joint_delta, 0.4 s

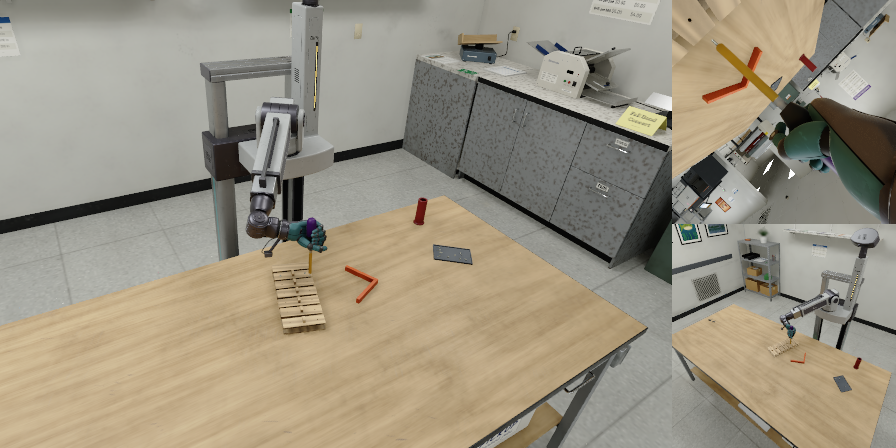R joints 34 73 58 76 -93 154, 606 -107 958, 90 44 -9, -45 87 -23, 0, tips 34 65 102, 19 31 74, 5 29 74, -8 26 68, -20 28 67. Torso joints 675. Base. Camera 1591 -749 1815, -69 47 -55, 53 85 6

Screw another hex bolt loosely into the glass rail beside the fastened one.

R511484508503510502500t497503498i501499496m500500500r500500494l503501486
